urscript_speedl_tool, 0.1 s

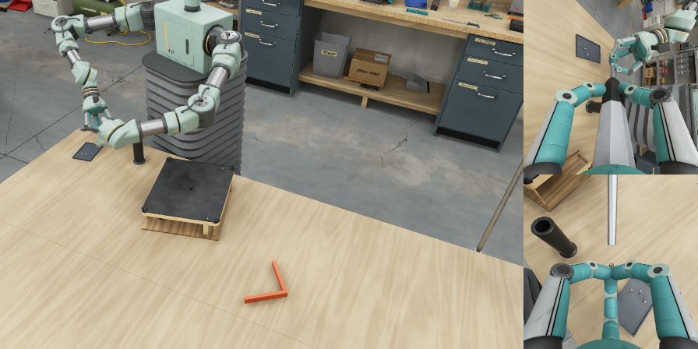R -544 1051 1547, 34 68 -65, -93 36 -10, 0, tips 0 -7 132, 6 5 133, -6 4 133. L -479 957 1412, -40 51 76, -33 -85 40, 23, tips 0 20 146, 14 -8 146, -19 -11 146. Base. Camera 1162, 5 61 79, 100 -8 0

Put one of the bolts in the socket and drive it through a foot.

speedl(in_tool([0.033, -0.018, 0.005, -0.12, -0.22, 0.01]), a=5) # right
rq_move(254) # right
set_thumb([0.000, 0.000, 0.000]) # right
set_index([0.000, 0.000, 0.000]) # right
set_middle([0.000, 0.000, 0.000]) # right
speedl(in_tool([0.000, 0.000, 0.000, 0.00, 0.00, 0.00]), a=5) # left
rq_move(241) # left
set_thumb([0.000, 0.000, 0.000]) # left
set_index([0.000, 0.000, 0.000]) # left
set_middle([0.000, 0.000, 0.000]) # left
set_base([0.000, 0.000, 0.00])
